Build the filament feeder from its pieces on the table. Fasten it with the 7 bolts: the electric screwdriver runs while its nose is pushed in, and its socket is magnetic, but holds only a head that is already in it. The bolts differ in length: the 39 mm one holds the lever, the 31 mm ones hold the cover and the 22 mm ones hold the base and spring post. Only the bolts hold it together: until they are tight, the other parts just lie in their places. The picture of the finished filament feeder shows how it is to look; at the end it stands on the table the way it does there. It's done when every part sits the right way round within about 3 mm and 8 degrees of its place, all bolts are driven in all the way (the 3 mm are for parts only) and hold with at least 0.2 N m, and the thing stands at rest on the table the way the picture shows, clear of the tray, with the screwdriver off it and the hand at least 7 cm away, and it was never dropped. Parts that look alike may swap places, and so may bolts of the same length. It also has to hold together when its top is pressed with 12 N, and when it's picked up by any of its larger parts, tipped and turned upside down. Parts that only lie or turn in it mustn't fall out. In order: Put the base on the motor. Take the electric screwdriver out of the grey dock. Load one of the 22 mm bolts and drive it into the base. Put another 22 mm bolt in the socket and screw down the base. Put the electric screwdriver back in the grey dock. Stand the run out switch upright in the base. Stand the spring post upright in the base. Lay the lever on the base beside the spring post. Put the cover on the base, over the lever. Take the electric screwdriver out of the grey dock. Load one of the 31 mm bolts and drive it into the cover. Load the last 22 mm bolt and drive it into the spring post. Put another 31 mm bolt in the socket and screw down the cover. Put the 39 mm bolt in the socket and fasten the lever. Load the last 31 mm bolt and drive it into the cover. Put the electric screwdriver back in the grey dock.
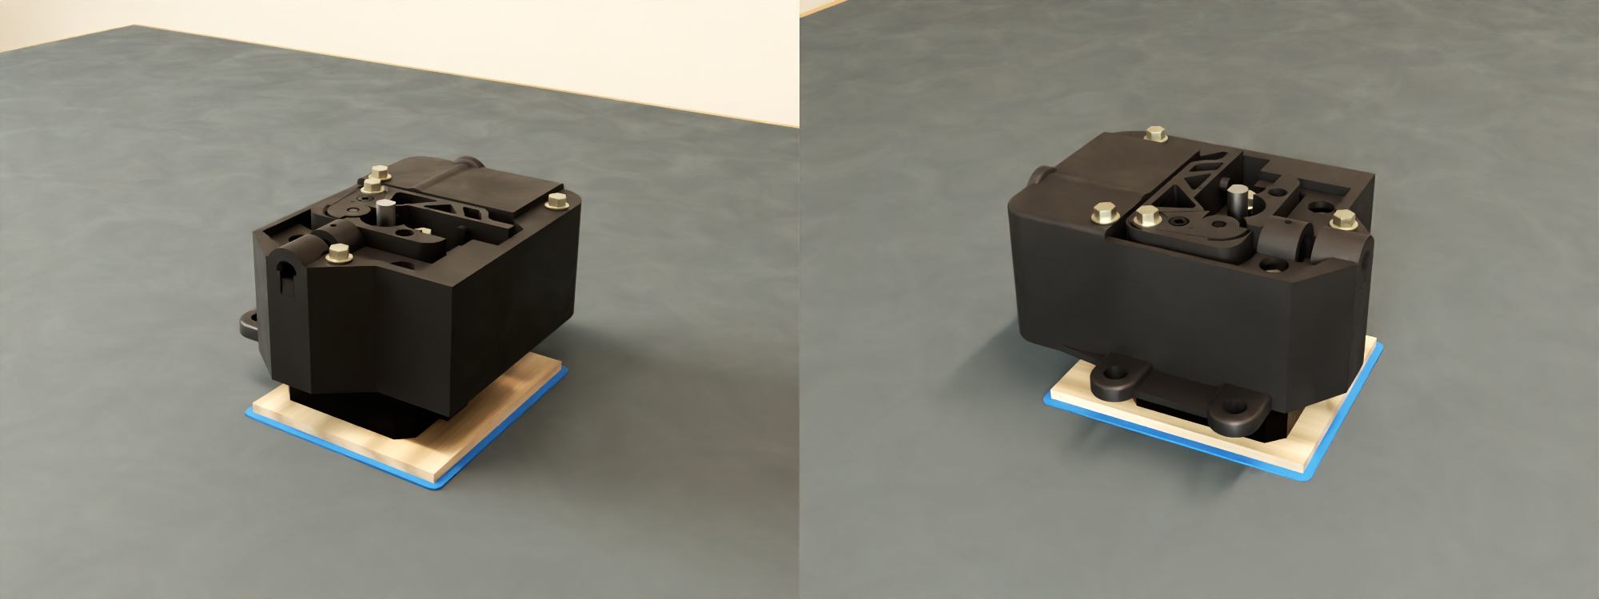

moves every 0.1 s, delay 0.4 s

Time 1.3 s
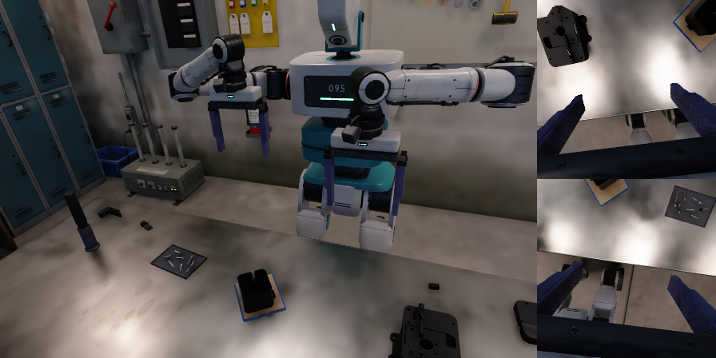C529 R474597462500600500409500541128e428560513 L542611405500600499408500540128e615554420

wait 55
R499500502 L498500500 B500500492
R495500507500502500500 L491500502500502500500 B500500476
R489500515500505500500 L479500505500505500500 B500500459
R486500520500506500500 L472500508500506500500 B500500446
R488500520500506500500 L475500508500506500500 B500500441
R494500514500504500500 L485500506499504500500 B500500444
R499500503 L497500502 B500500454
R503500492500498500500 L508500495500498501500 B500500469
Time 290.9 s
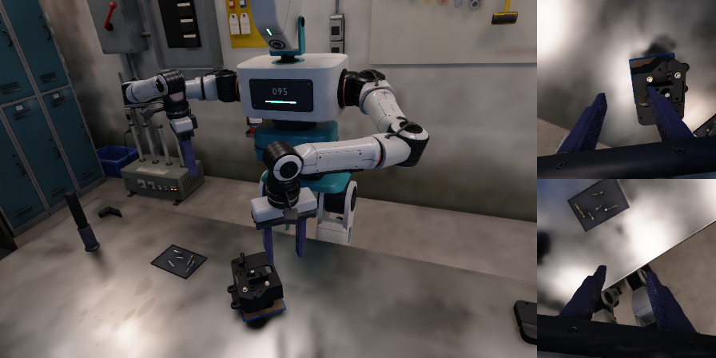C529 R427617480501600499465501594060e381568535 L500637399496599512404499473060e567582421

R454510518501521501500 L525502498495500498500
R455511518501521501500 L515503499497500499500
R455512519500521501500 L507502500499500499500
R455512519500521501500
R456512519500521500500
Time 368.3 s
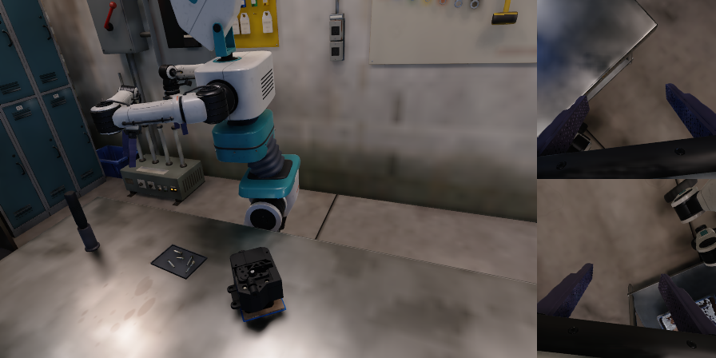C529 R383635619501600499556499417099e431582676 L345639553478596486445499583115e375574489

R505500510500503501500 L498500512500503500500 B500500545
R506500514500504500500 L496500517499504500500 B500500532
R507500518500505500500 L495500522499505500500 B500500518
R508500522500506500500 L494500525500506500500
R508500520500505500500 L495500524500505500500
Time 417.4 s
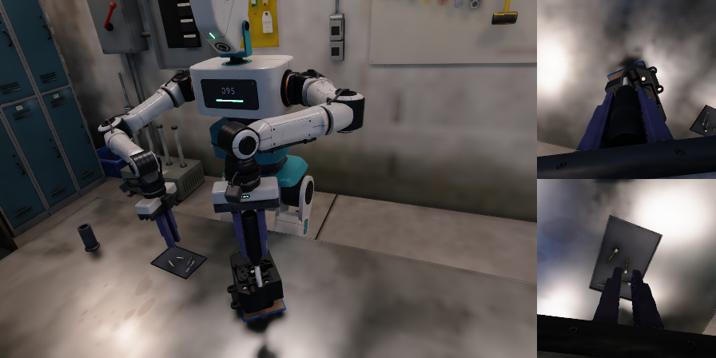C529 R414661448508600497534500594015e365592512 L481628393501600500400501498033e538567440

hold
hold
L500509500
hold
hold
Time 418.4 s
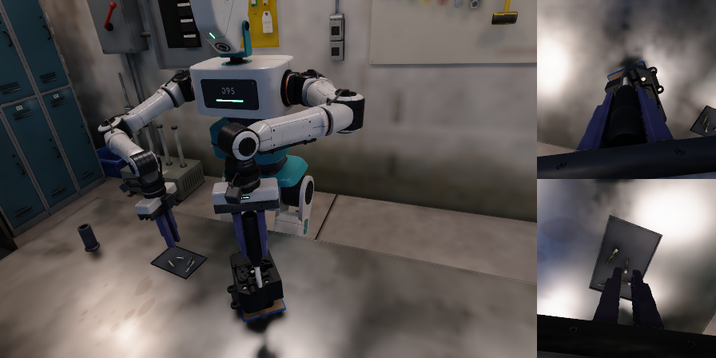C529 R414661448508600497534500594015e365592512 L481628393501600500400501498033e538567440

hold
hold
hold
hold
L500509500
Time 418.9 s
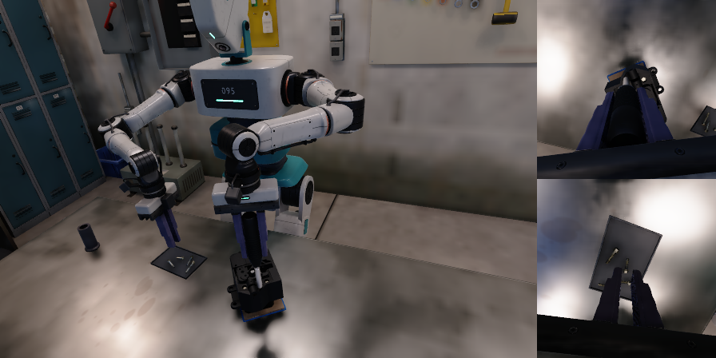C529 R414661448508600497534500594015e365592512 L481629393501600500400501498033e538568440

hold
hold
hold
hold
hold
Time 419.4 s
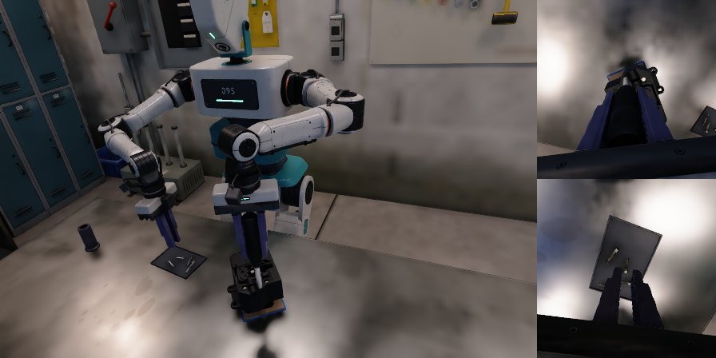C529 R414661448508600497534500594015e365592512 L481629393501600500400501498033e538568440

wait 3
Le500521500
Re500500500
Le501509500
Re501497500
Le501506500
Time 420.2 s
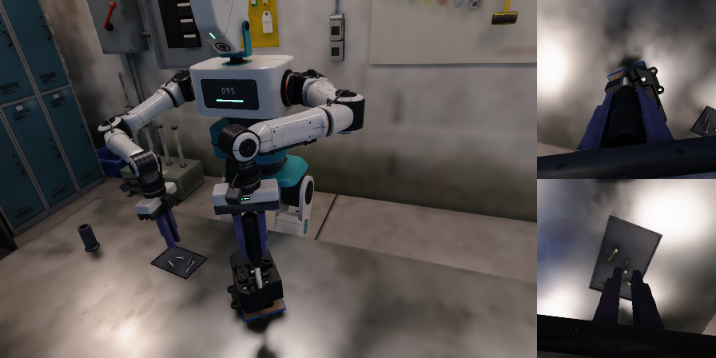C529 R414661448508600497534500594015e365592512 L481629393501600500400501498033e539568440

Re500497500
hold
hold
hold
hold
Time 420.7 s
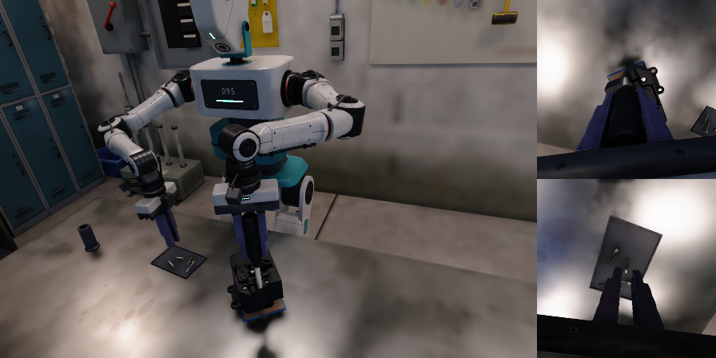C529 R414660448508600497534500594015e365593512 L481629393500600500400500498033e538571440

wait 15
R500501499 L500508500
R500506499500499500500 L500506500
R500512499500498500500 L500503500
R500520499500497500500 L500499500
R500526499500497500500 L501496500
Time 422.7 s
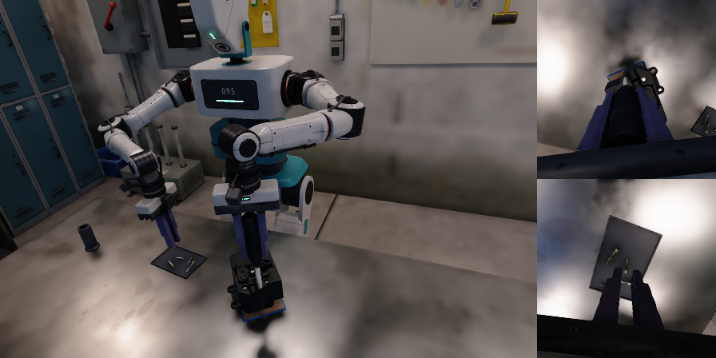C529 R414661448508600497534500594015e365592512 L481629393500600500400500498033e538571440

R500524500500498500500 L500492500
R500517500500499500500 L500487500
R500512500 L500484501
R500509500 L500489501
hold
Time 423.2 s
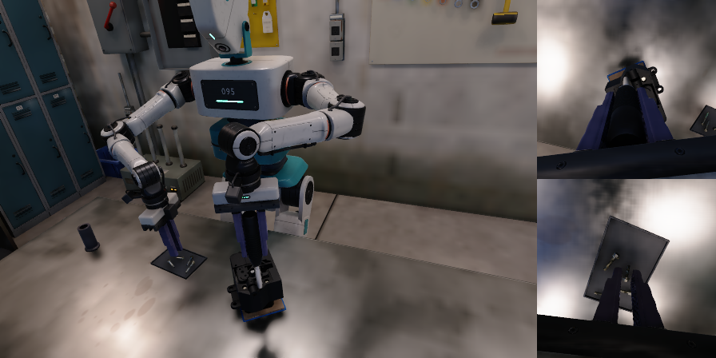C529 R414671448508600498530500595015e366596512 L481628393500600500400500498033e538571440

R500501500
L500499500
R500500500500500500497
R500500500500500500496
R500500500500500500509
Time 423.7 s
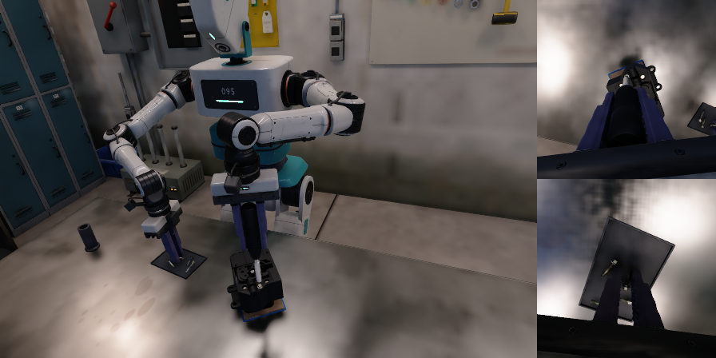C529 R414675448508600498529500596015e367598512 L481623393500600500400500498033e538569440

hold
R500500500500500500497
R500500500500500500497
R500500501500500500497
hold
R500500500500500500497
hold
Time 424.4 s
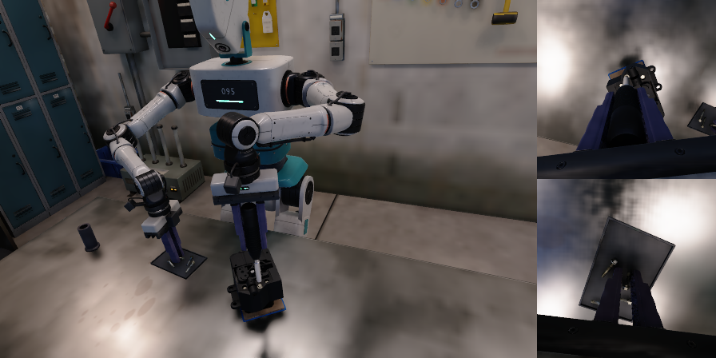C529 R414675447508600498529500596014e367598512 L481623393500600500400500498033e538569440

R500500500500500500497
R500500500500500500497
hold
hold
hold
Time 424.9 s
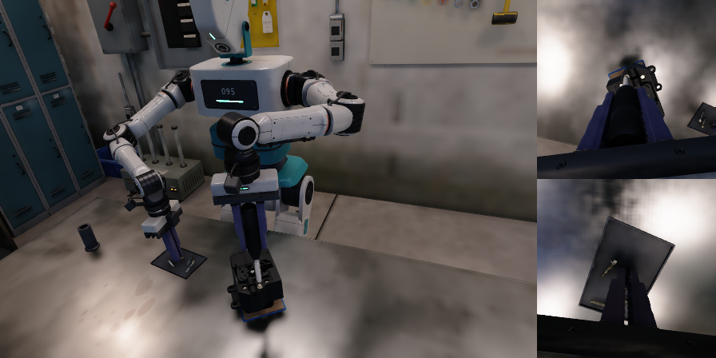C529 R414675448508600498529500596004e367598512 L481623393500600500400500498033e538569440

R500500500500500500509
hold
hold
hold
hold
R500500501500500500509
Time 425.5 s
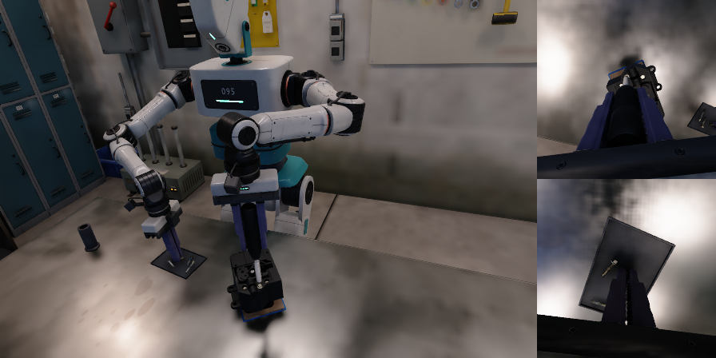C529 R414675448508600498529500596004e367598512 L481623393500600500400500498033e538569440

hold
R500500500
hold
hold
hold
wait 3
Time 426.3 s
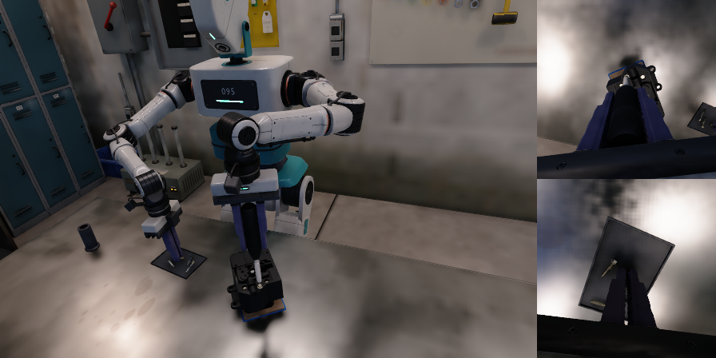C529 R414675448508600498529499596005e367598512 L481623393500600500400500498033e538569440

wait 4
R500498500 L500498501
R500493500 L498494503
R501486500499500498500 L495487507
R502480500497500493500 L491479513
R505476499494501486500 L487473519
R510475496492502479500 L481472527
R515475494490502475500 L476474534e493477502
R520476491489502473500 L475479538e492475503
R524477488488502472500 L474485541
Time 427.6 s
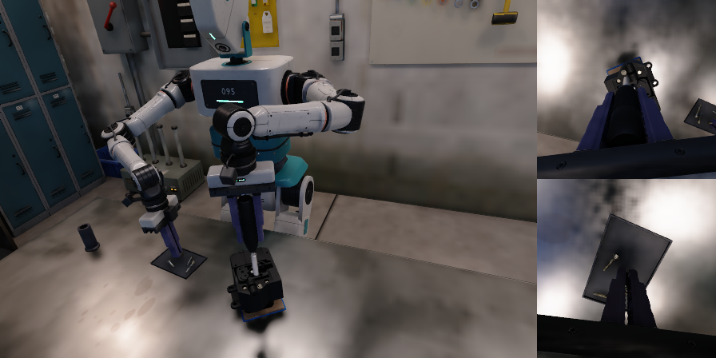C529 R415670447513599496529500596005e365597514 L479618396500600500400500498033e537566440

R526480485488502472500 L473493540
R528482484489502473500 L473499537
R532485485489502473500 L476507532
R534487484488502473500 L481513525
R534489482488503473500 L488513516
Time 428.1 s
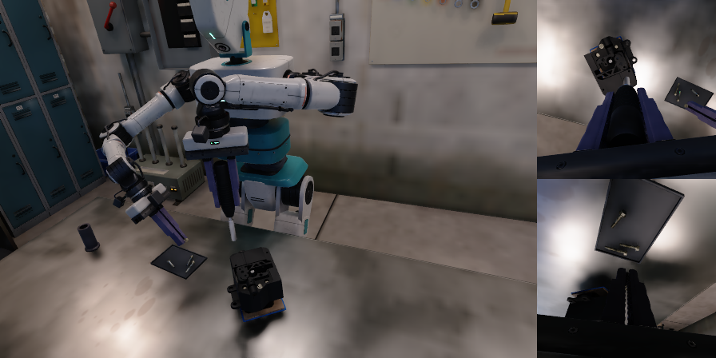C529 R422657444551584481533502594005e356603528 L467607412500600499400500498033e533557440

R533490483489503473500 L495508508
R529493485490502476500 L498503503
R523497489491502480500 L500500501
R516498493494502486500
R509499496497501492500
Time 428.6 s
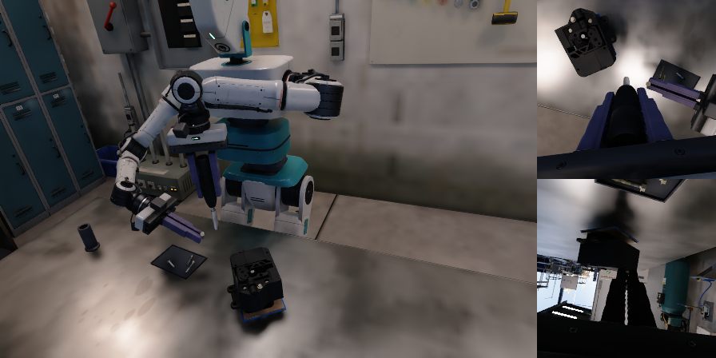C529 R441647435586536464538502593005e366621533 L453610430500600500400500498033e526558440

R504499499
hold
R500500500
hold
hold
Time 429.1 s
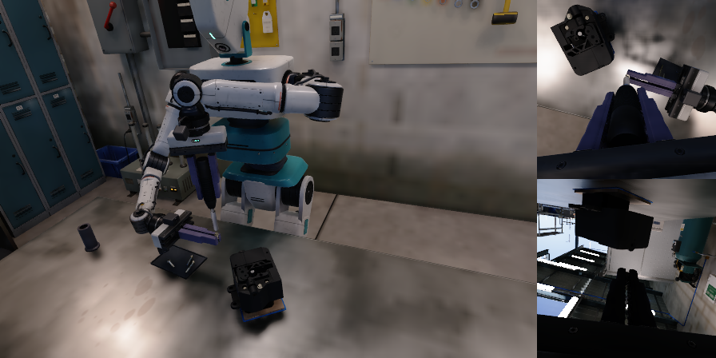C529 R452645430591501459541500591005e383633532 L453611431500600500400500498033e525559440

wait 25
L500500500
L500504500
L500508500
L500509500
L501508500
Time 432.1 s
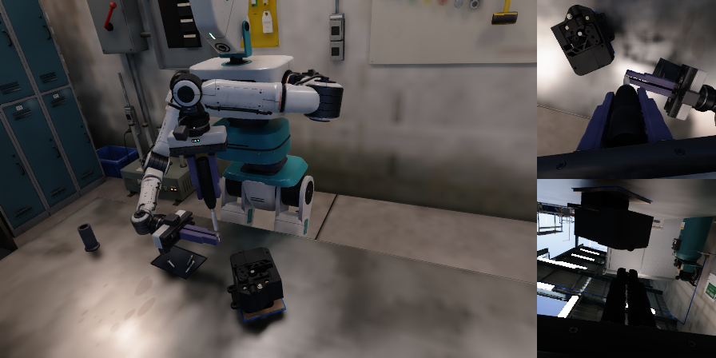C529 R453645430591500459541500591005e383633532 L453611431500600500400500498033e525559440

L501507500
R500498500 L501507500
R500496500499500499500 L500507500
L500506501
hold
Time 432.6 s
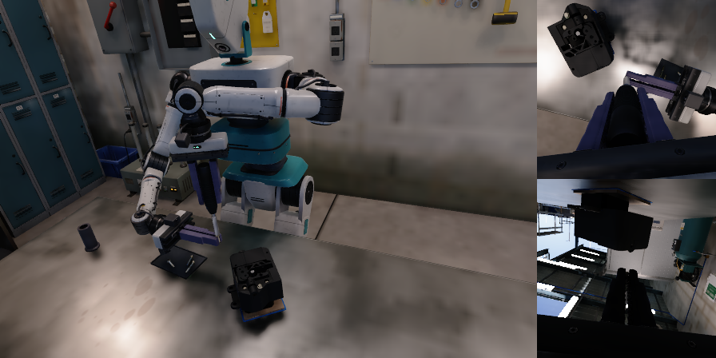C529 R453646430591501459541500591005e383633532 L453616430500600500400500498033e526561439

R501496500
R501498500499500499509
hold
hold
R500498500500500500500 L501501500
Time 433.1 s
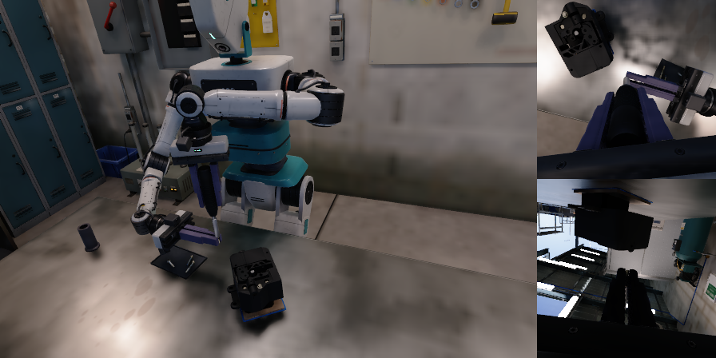C529 R452646430591501459541500591005e383633532 L453617431499600500400499498033e526562439

L501499500
R500498500 L501498500
L501499500
hold
hold
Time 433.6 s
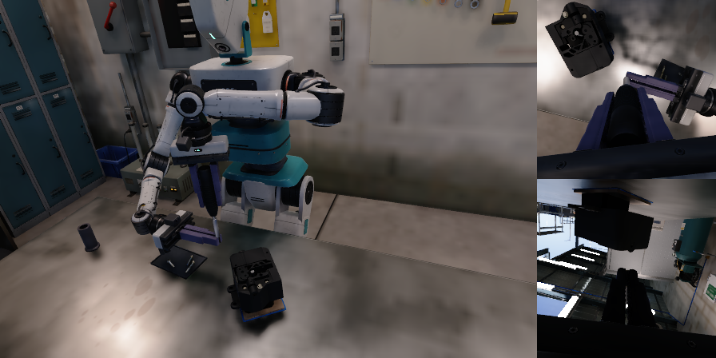C529 R453646430591501459541500591004e383633532 L453617430500600500400500498033e526562439

hold
hold
hold
hold
R500499500500500499500
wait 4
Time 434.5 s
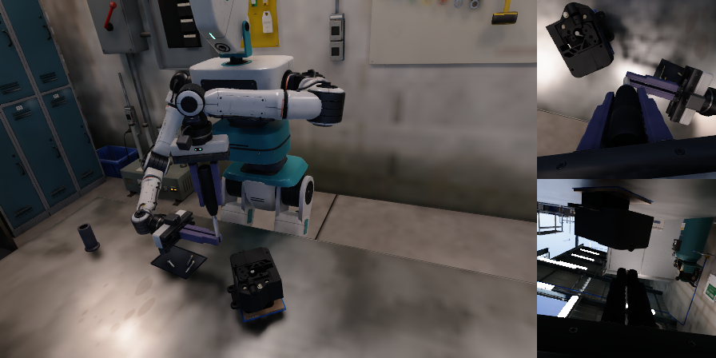C529 R453645430591501459541500591004e383633532 L453617430499600500400499498033e527562439

hold
hold
hold
hold
hold
hold
R499499500500500500515
R499500500500500500514
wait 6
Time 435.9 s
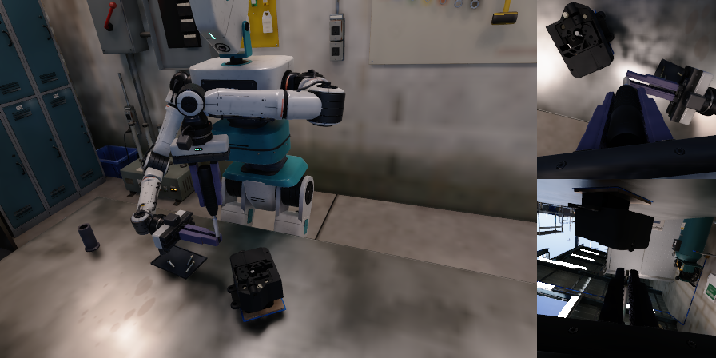C529 R452645430591501459541500591018e383633532 L453617431499600501400499498033e527562439

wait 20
R500500501
R496500503 L502497498
R490499506 L506496495
R484499508504500500500 L513495488
R481499509509500500500 L519495481
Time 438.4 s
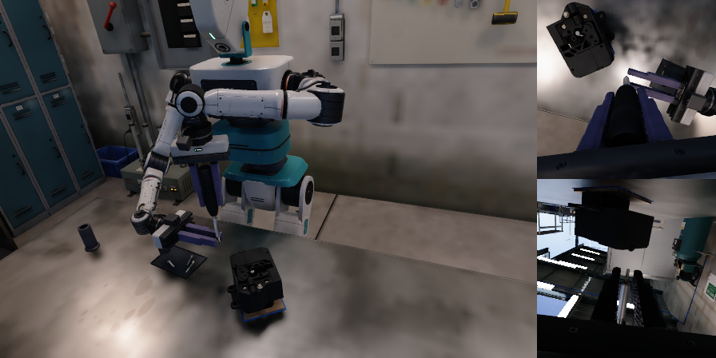C529 R453645430591500459541500591018e383633532 L453617430500600500400500498033e526562439

R483499508516500499500 L525496475e519497501
R487499506524501499500 L530497471
R489499505528502500500 L532500468499500499500
R489498505528504500500 L531505468
R489499505529505499500 L527511473
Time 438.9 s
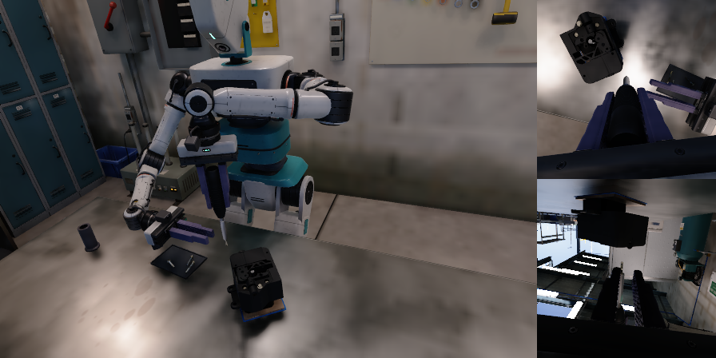C529 R445645433591505459541491591018e378632535 L460615424500600500400500498033e531562440

R489499504529506499500 L522514479
R488499504528507500500 L514513486
R488499504528509500500 L508510492
R488499504528510500500 L504505497
R488500504527511501500
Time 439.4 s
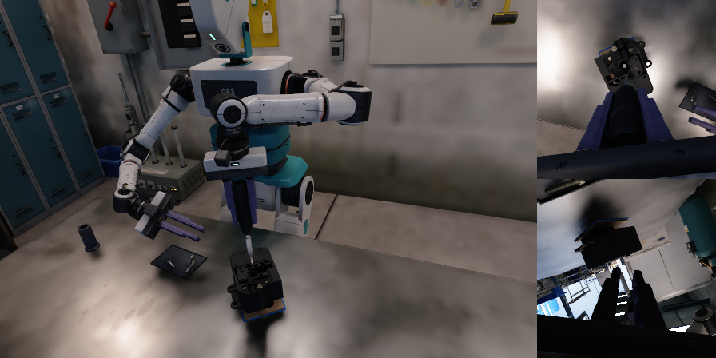C529 R439645436588527461547447570018e364622536 L477619409501600500400501498033e542563441

R488501504527512501500
R488501503526513501500
R487502503526514501500
R488503503525515502500
R488503502524516503500
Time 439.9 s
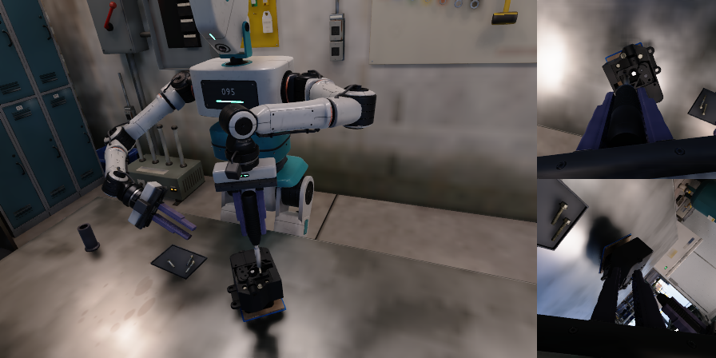C529 R432644438580548465558422525018e355608533 L480623406501600500400501498033e545566441

R489503502524517503500
R489503503523518503500
R489503503522519503500
R489504503521520504500
R489504502520521505500
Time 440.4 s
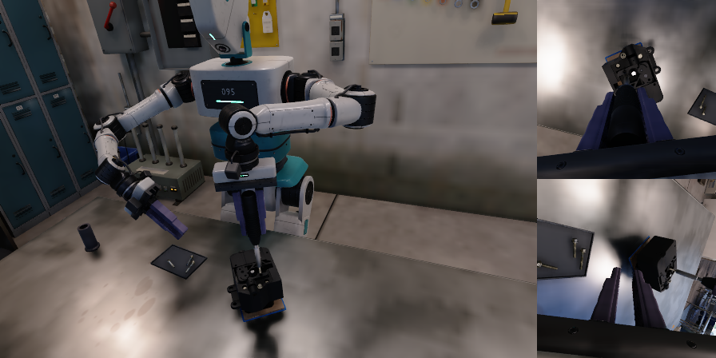C529 R425646439568567471560426470018e352595529 L480623406501600500400501498033e545566441

R490504502519522505500
R490506503519522505500
R491507502518522506500
R492506502516523507500
R492506502515524507500
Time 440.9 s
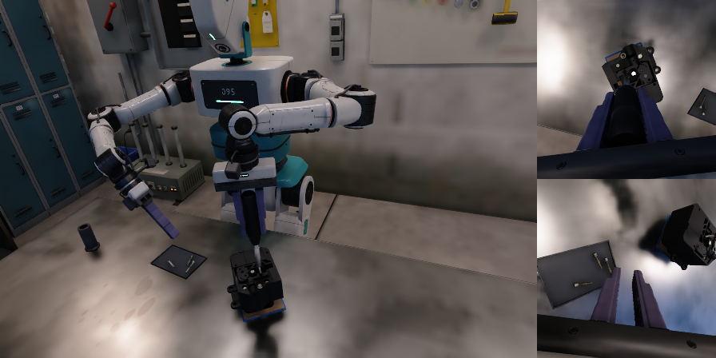C529 R419648440552583479544453424018e353585523 L480623406501600500400501498033e545566441

R492507501514525508500
R493507501513525508500
R494507502512525508500
R494508502511525509500
R495509501510526510500
